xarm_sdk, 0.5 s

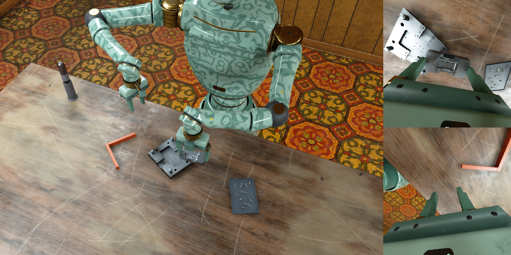R 427 -260 123, 0 0 -100, 94 -35 0, 47. L 542 45 93, -1 -1 -100, -5 100 -1, 100. Base. Camera 1304 407 1279, -57 -27 -77, -41 91 -2
right.set_servo_cartesian([426.9, -259.8, 122.6, 179.9, -0.1, 69.6])
right.set_gripper_position(361)
left.set_servo_cartesian([541.6, 45.1, 93.0, -179.6, -0.5, -177.1])
left.set_gripper_position(776)
base.move(0.0, 0.0, 0.0)

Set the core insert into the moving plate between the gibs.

right.set_servo_cartesian([426.6, -259.8, 122.7, 179.9, -0.2, 69.6])
left.set_servo_cartesian([541.6, -25.8, 94.8, -179.5, -0.2, -198.1])
left.set_gripper_position(695)
base.move(-0.1, -0.2, 0.0)
